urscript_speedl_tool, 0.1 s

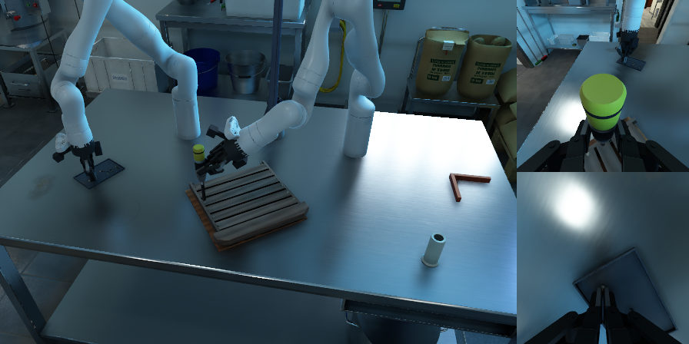R -575 886 1129, 0 100 0, -34 0 94, 2. L -161 739 981, -81 59 5, 6 1 100, 31. Camera 914, 0 61 79, 100 0 0

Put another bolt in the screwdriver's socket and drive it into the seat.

speedl(in_tool([0.000, 0.000, 0.000, 0.00, 0.00, 0.00]), a=5) # right
rq_move(255) # right
speedl(in_tool([0.000, 0.000, 0.000, 0.00, 0.00, 0.00]), a=5) # left
rq_move(254) # left
